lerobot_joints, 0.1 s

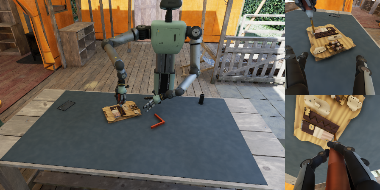R joints 74 57 -95 94 -70 -19 65, 531 -381 163, 12 -12 -99, 49 87 -4, 27, tips 0 -14 144, 23 -5 145, 0 31 146, -23 -1 146. L joints 17 8 -43 71 -52 -4 92, 420 -177 88, 0 -91 -42, -100 0 0, 126, tips 0 76 145, 23 -102 130, 0 -74 147, -23 -102 129. Torso joints 867. Base. Camera 1774 -81 987, -85 -8 -52, -9 100 0
{"right_j1.pos": 74.4, "right_j2.pos": 56.7, "right_j3.pos": -95.3, "right_j4.pos": 93.8, "right_j5.pos": -70.1, "right_j6.pos": -19.4, "right_j7.pos": 65.0, "right_grip.pos": 21, "right_thumb_x.pos": 0.0, "right_thumb_y.pos": -13.8, "right_thumb_z.pos": 143.5, "right_index_x.pos": 23.0, "right_index_y.pos": -4.8, "right_index_z.pos": 145.2, "right_middle_x.pos": 0.0, "right_middle_y.pos": 30.9, "right_middle_z.pos": 146.3, "right_ring_x.pos": -23.0, "right_ring_y.pos": -0.5, "right_ring_z.pos": 145.6, "left_j1.pos": 17.4, "left_j2.pos": 8.2, "left_j3.pos": -42.9, "left_j4.pos": 70.8, "left_j5.pos": -51.7, "left_j6.pos": -4.0, "left_j7.pos": 92.1, "left_grip.pos": 100, "left_thumb_x.pos": 0.0, "left_thumb_y.pos": 76.2, "left_thumb_z.pos": 145.3, "left_index_x.pos": 23.0, "left_index_y.pos": -101.8, "left_index_z.pos": 129.9, "left_middle_x.pos": 0.0, "left_middle_y.pos": -73.9, "left_middle_z.pos": 146.8, "left_ring_x.pos": -23.0, "left_ring_y.pos": -102.5, "left_ring_z.pos": 129.0, "t1.pos": 867.0, "forward.pos": 0.0, "left.pos": 0.0, "turn_left.pos": 0.0}

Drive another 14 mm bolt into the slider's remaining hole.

{"right_j1.pos": 74.5, "right_j2.pos": 56.8, "right_j3.pos": -95.2, "right_j4.pos": 94.0, "right_j5.pos": -70.1, "right_j6.pos": -19.4, "right_j7.pos": 65.1, "right_grip.pos": 10, "right_thumb_x.pos": 0.0, "right_thumb_y.pos": 6.3, "right_thumb_z.pos": 133.5, "right_index_x.pos": 23.0, "right_index_y.pos": -4.9, "right_index_z.pos": 145.0, "right_middle_x.pos": 0.0, "right_middle_y.pos": -2.4, "right_middle_z.pos": 133.9, "right_ring_x.pos": -23.0, "right_ring_y.pos": -3.3, "right_ring_z.pos": 144.5, "left_j1.pos": 17.3, "left_j2.pos": 8.2, "left_j3.pos": -42.9, "left_j4.pos": 70.8, "left_j5.pos": -51.7, "left_j6.pos": -4.0, "left_j7.pos": 92.1, "left_grip.pos": 100, "left_thumb_x.pos": 0.0, "left_thumb_y.pos": 76.1, "left_thumb_z.pos": 145.4, "left_index_x.pos": 23.0, "left_index_y.pos": -103.3, "left_index_z.pos": 128.3, "left_middle_x.pos": 0.0, "left_middle_y.pos": -73.8, "left_middle_z.pos": 146.8, "left_ring_x.pos": -23.0, "left_ring_y.pos": -102.5, "left_ring_z.pos": 129.0, "t1.pos": 867.0, "forward.pos": 0.0, "left.pos": -0.1, "turn_left.pos": 0.0}
